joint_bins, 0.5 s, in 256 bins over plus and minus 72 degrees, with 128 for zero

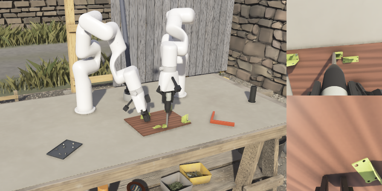R joints 30 8 18 152 61 2 107, 365 -61 36, 18 30 -94, -86 50 0, 16. L joints 51 13 -15 110 4 57 34, 476 9 176, 1 -1 -100, 0 -100 1, 34. Camera 1772 -748 765, -84 40 -36, 43 91 1

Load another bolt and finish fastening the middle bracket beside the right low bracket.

128 128 128 128 128 128 128 46 128 127 128 126 127 131 128 57
